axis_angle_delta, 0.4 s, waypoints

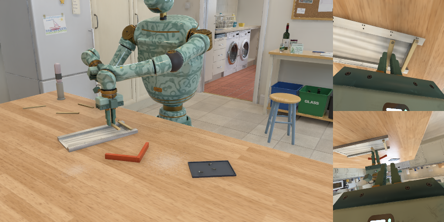R 512 -32 926, 22 79 -57, -97 25 -2, 13. L 631 100 809, -1 0 -100, -95 30 1, 11. Base. Camera 1459 987 1286, -77 -55 -33, -58 81 1

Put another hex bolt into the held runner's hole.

right position: 0.0 0.0 0.0; rotation: 0.27 -0.68 0.68 0.1
left position: 0.2 0.2 -0.6; rotation: 0.70 -0.68 0.20 0.8; gripper: 0.0
base: 0.0 0.0 0.0
